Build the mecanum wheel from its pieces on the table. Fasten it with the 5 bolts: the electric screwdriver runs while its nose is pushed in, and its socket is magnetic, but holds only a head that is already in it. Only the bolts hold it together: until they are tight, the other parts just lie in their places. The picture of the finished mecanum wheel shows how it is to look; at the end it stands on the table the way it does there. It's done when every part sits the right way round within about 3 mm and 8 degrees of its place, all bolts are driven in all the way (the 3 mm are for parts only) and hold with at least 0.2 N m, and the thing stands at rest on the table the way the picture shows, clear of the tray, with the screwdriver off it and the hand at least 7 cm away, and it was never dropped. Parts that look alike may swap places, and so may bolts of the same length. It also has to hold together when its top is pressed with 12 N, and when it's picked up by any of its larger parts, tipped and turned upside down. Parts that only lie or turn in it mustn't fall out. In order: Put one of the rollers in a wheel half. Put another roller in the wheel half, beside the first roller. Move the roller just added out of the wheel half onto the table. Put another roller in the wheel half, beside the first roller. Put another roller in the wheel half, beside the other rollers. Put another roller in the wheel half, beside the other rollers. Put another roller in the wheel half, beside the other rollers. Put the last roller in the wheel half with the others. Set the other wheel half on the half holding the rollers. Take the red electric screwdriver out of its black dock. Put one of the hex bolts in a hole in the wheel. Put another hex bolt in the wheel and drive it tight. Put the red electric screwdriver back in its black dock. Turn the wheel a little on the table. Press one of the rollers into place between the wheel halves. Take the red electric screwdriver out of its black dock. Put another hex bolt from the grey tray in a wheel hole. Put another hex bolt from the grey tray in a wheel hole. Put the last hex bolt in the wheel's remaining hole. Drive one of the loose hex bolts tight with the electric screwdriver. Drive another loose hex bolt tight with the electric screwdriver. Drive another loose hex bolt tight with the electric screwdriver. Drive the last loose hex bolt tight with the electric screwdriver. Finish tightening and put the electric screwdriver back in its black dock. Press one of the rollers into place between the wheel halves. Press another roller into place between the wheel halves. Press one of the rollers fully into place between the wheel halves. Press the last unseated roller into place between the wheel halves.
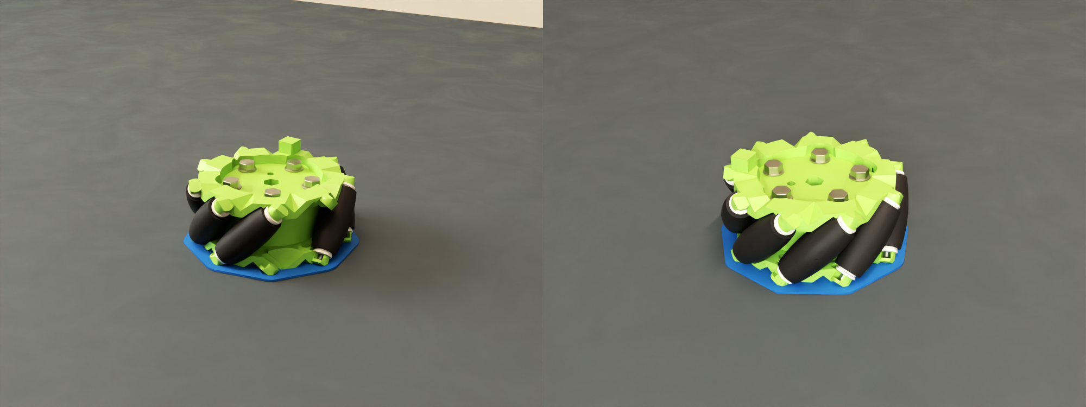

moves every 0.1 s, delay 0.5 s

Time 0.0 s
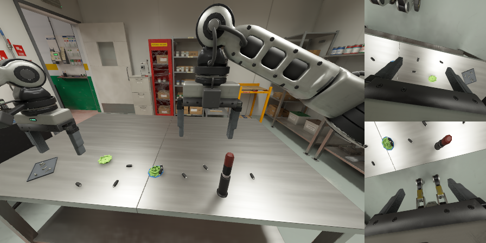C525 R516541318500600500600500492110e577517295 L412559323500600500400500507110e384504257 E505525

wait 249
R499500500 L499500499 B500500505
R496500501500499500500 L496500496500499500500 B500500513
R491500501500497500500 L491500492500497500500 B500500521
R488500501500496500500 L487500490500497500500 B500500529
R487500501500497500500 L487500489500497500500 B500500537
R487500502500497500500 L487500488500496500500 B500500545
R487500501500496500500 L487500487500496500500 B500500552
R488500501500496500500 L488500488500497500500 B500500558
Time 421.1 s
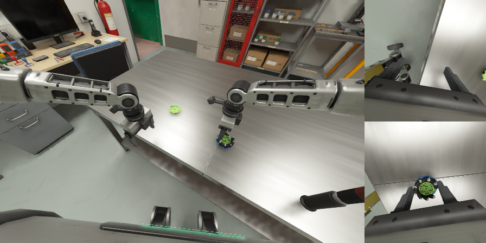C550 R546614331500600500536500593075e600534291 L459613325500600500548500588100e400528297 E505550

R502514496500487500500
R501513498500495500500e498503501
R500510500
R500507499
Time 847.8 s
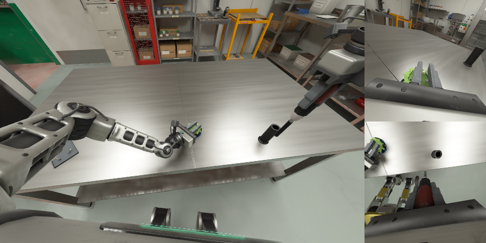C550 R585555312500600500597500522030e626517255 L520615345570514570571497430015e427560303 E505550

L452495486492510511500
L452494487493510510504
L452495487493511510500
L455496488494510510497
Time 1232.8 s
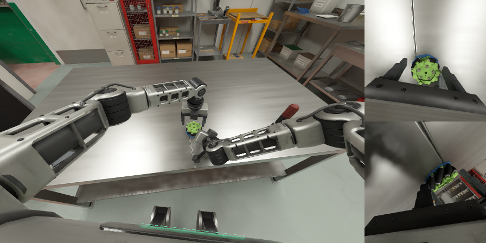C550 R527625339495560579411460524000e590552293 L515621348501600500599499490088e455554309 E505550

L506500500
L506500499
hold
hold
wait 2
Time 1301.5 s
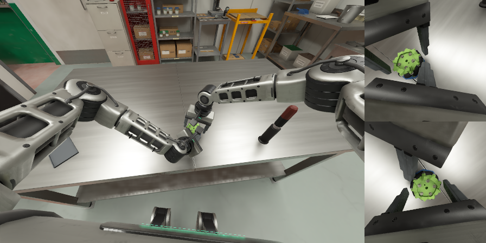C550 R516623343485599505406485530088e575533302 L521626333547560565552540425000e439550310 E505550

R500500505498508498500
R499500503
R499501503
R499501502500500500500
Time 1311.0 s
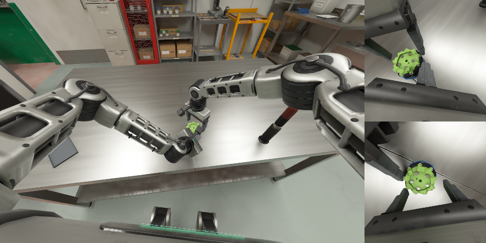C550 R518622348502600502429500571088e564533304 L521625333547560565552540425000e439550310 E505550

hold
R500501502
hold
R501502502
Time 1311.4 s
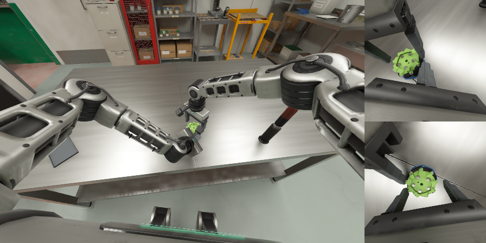C550 R517622346501600500430501572089e563533304 L522625333547560565552540425000e439550310 E505550

R502502503
R503502504
R503502503
R502502502
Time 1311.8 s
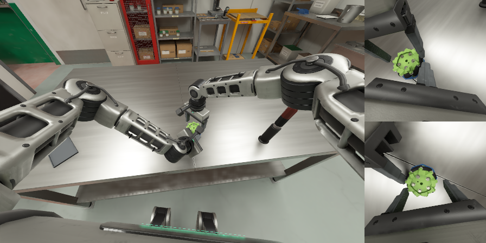C550 R517622347501600500431501572089e564533304 L521625333547560565552540425000e439550310 E505550

hold
hold
hold
hold
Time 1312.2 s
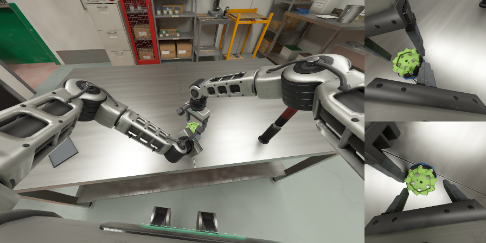C550 R518622348501600500431501572088e564534304 L521625333547560565552540425000e439550310 E505550

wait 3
R501500501
R502500502
R504500500e501496500
R505501497
R505501496
hold
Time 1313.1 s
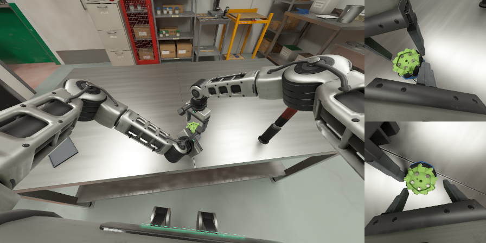C550 R518622348500600500431500572088e565534304 L521625333547560565552540425000e439550310 E505550

R501500500
hold
hold
hold
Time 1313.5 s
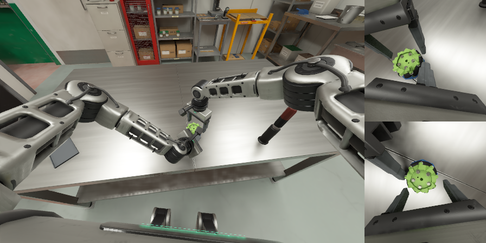C550 R520624348500600500431500572088e565534304 L522627333547560565552540425000e439551310 E505550

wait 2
L500501501
L500500500
L499499499
hold
L499499498
L499499497
L500498497
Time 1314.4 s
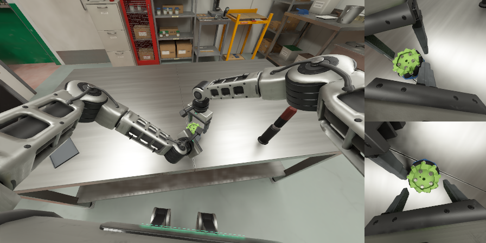C550 R520624347500600500431500572088e566533304 L521627333547560565552540425000e439551310 E505550

L500497497
L500497497
hold
hold
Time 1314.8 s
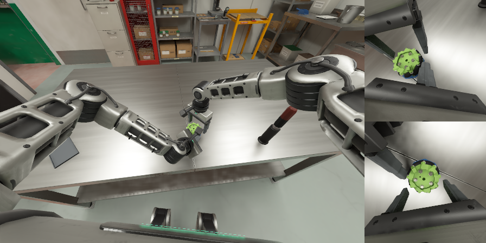C550 R520624347500600500431500572088e566533304 L521626332547560565552540425000e439550310 E505550

hold
hold
hold
hold
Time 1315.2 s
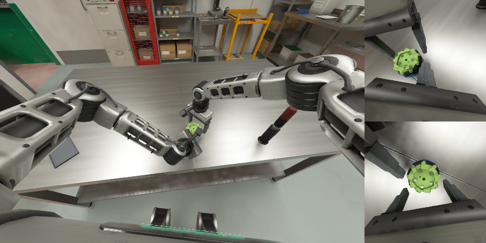C550 R520624347500600500431500572088e566533304 L521625331547560565552540425000e439550310 E505550

hold
R500500500500499500500
R499500499501496501500
R497500497502491503500
R495499495503482505500
R494499494504475506500
R492499493504473507500
R492499492504475507500e513500497
R495500494503481506500
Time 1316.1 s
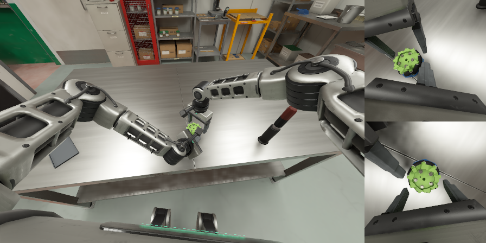C550 R520624347500600501429499570088e567533304 L521625331547560565552540425000e439550310 E505550

R497500497502488504500
R499501499500494502500
hold
hold
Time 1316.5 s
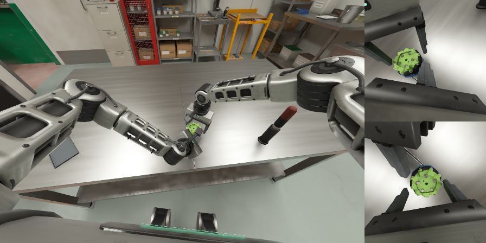C550 R517624344489599504409488539088e574534303 L521626331547560565552540425000e439550310 E505550

hold
hold
hold
hold
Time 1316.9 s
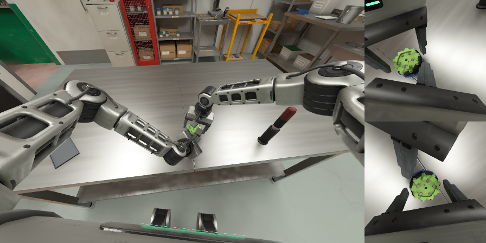C550 R516624342483598504404482524088e575535302 L521626331547560565552540425000e439551310 E505550

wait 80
L500501501
L500502503
L500502503
L500502503
L500502503
L501501502
L501501501
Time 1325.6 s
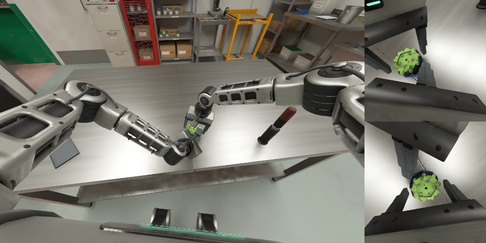C550 R516624342483598504404483524088e575535302 L521627331547560565552540425000e439551310 E505550

L501501501
L501502501
hold
hold
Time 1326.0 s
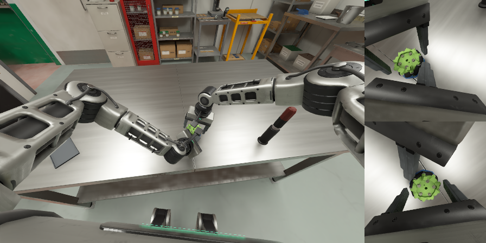C550 R516624342483598504404483524088e575535302 L521627333547560565552540425000e439551310 E505550

hold
hold
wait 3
R500500500
hold
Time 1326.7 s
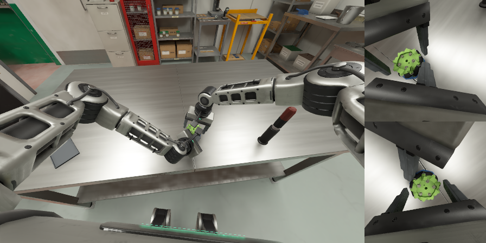C550 R516624342483598504404483524088e575535302 L521628333547560565552540425000e439551310 E505550

R499500500
R498500500
R498500500500501500500
R498500500500502500500
R498500499500503500500
R498500499500503500500
R498501500500503500500
R497500501500503500500
R498500501500504500500
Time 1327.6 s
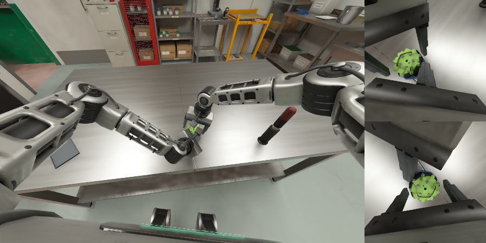C550 R515624342483598504405483524088e575535302 L521628333547560565552540425000e439551310 E505550

R497500500500504500500
R496499499500504500500
R495499499500503501500
R494499500500503501500
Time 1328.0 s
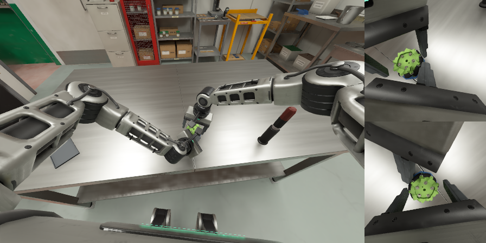C550 R514624342483598505406483528088e574535302 L521628333547560565552540425000e439551310 E505550

R494498500500504501500
R494498499500504502500
R493498499500503502500
R493498500500503502500
